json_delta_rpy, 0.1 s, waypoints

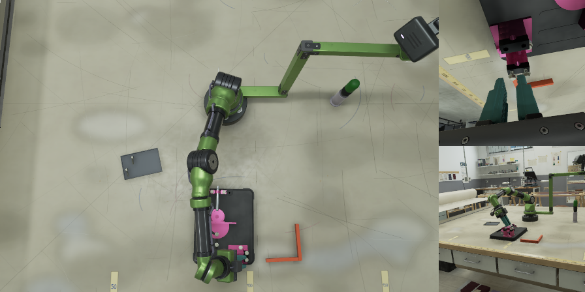R 589 48 122, 1 52 -85, -100 1 0, 18. Camera 417 -34 1364, -18 1 -98, 0 100 1

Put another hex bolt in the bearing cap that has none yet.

{"arm": {"position": {"x": 0.0, "y": -1.0, "z": 6.2}, "rotation": {"roll": -0.1, "pitch": 0.0, "yaw": 0.1}, "grip": 0.34}}
